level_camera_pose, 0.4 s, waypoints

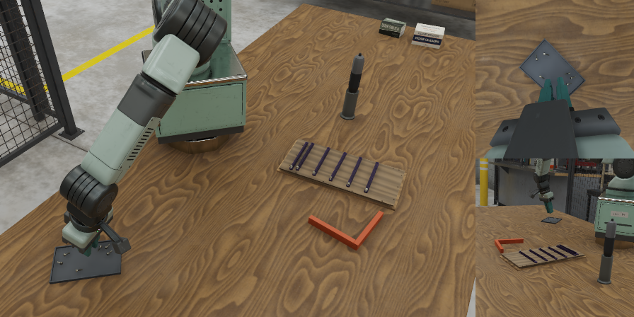R -310 744 591, -27 94 21, 43 -8 90, 12. Camera 809, 1 65 76, 100 -1 0
R422686398473594521543492590012

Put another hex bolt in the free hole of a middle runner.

R404689397460589522549500587012
